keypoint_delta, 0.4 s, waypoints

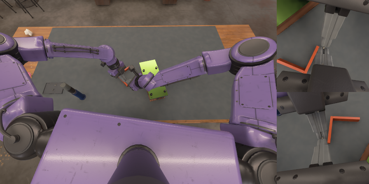R -64 589 298, -56 74 37, 55 0 84, 0. L -95 594 320, 31 93 -20, -55 0 -84, 2. Base. Camera 729, 0 93 36, 100 0 0

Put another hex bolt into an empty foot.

R503494498492500489508500512 L498501501502500504497500497 B500500500
